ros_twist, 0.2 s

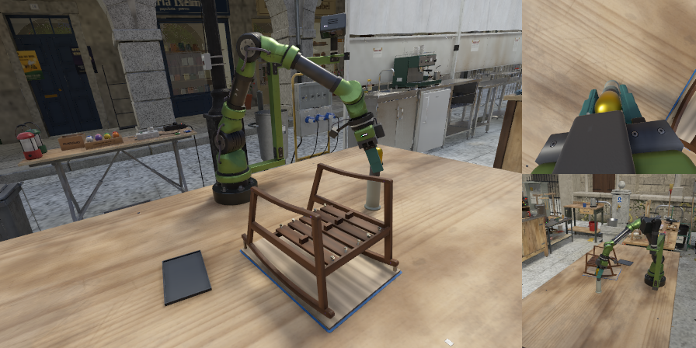R 367 312 140, 26 23 -94, 65 -76 0, 39. Camera 871 -317 416, -84 41 -35, 47 88 -9

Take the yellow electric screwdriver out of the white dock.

twist: {linear: {x: 0.000, y: 0.000, z: 0.000}, angular: {x: 0.00, y: 0.00, z: 0.00}}
gripper: {position: 0.029}
